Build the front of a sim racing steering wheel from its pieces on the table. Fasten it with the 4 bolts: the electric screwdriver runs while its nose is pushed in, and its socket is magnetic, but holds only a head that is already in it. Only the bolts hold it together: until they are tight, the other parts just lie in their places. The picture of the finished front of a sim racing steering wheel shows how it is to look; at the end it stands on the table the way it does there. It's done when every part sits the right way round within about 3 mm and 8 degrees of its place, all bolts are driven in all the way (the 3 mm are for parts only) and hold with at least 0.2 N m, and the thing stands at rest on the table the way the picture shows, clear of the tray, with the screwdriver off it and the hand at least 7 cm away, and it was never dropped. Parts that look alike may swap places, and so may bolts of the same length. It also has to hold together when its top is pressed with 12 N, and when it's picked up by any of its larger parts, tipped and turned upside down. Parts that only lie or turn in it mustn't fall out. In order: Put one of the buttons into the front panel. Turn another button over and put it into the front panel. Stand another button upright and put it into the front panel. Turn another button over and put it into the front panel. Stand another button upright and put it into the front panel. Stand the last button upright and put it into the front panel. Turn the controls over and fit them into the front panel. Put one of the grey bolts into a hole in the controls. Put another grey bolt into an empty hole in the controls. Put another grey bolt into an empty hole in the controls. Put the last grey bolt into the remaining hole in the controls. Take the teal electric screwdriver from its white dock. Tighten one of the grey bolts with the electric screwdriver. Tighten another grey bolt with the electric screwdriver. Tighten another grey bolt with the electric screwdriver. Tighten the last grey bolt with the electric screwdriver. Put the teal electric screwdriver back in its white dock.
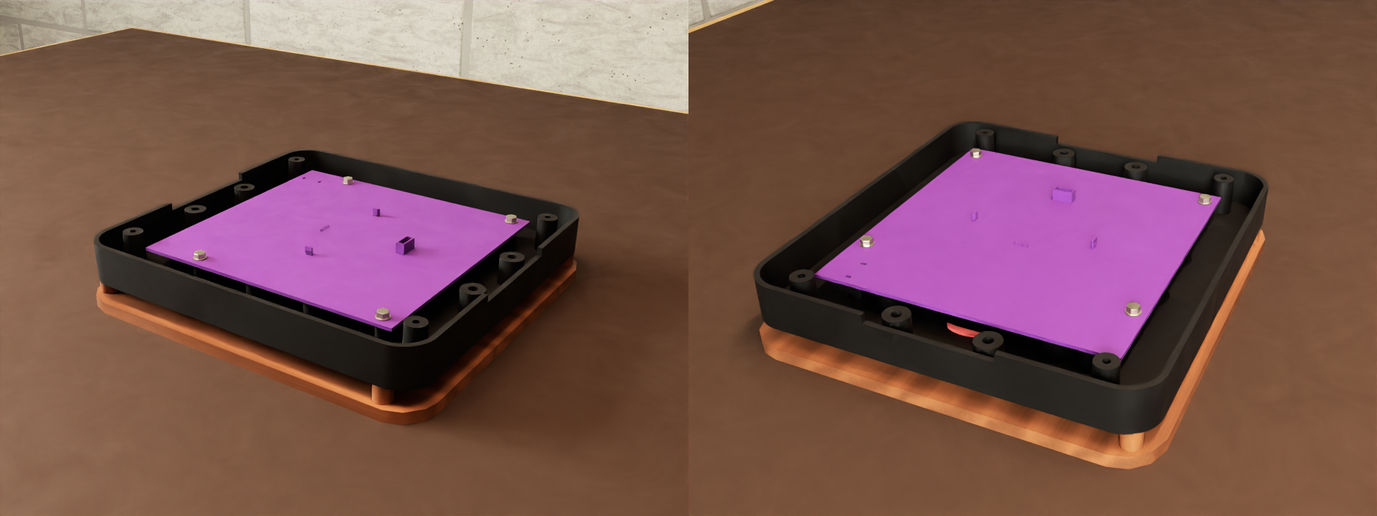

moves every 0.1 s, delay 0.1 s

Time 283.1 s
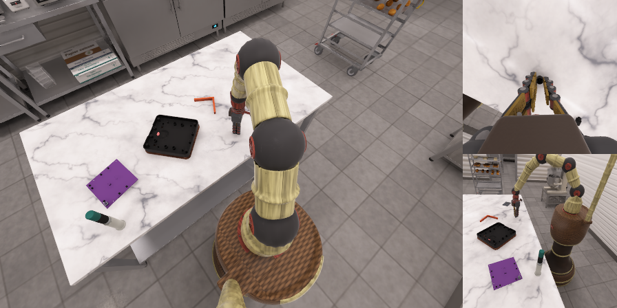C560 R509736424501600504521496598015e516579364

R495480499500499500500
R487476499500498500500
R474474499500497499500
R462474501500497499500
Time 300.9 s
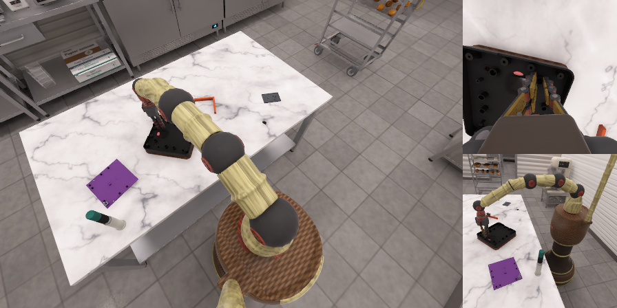C560 R398733432500600505487495599015e458614360

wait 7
R503500499
R504500499
R504500500
R504500501
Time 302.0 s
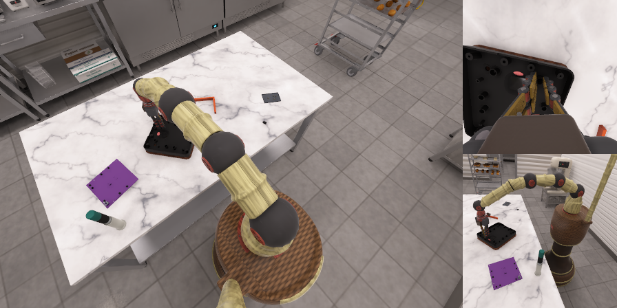C560 R399733432499600505487495599015e459614360

R503500501
R502500501
R501500501
hold
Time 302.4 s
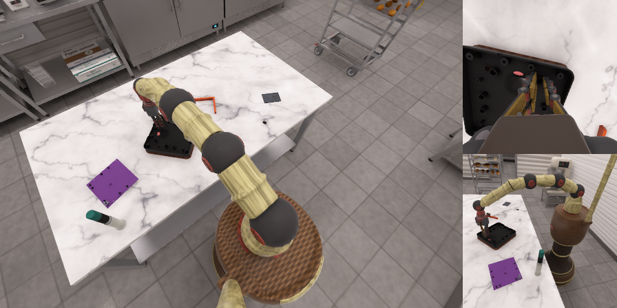C560 R399733433499600504487496599015e459615361

R500500500
R500500499
hold
R500500498
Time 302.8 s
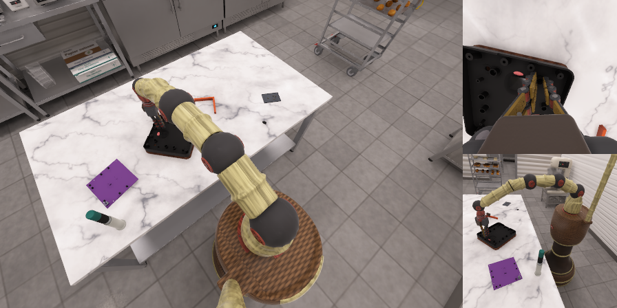C560 R398733433500600504487496599015e458615361

R500500497
R501500496
R502500496
R503500496
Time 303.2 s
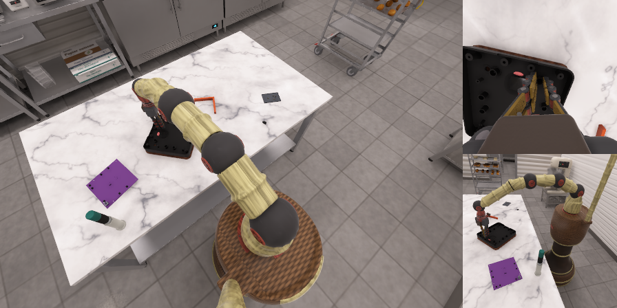C560 R398733432500600505487495599015e458614360

R504500496
R505500497
R505501498
hold
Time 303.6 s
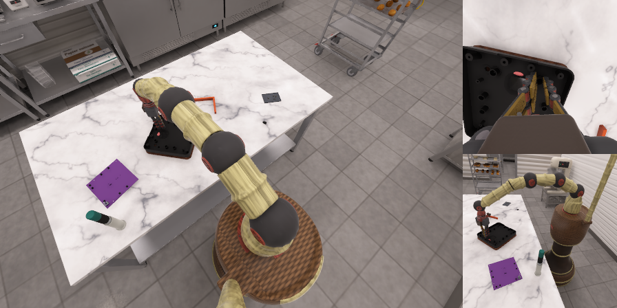C560 R399733432499600505487495599015e459613360

R504501500
R503501501
hold
R502501500
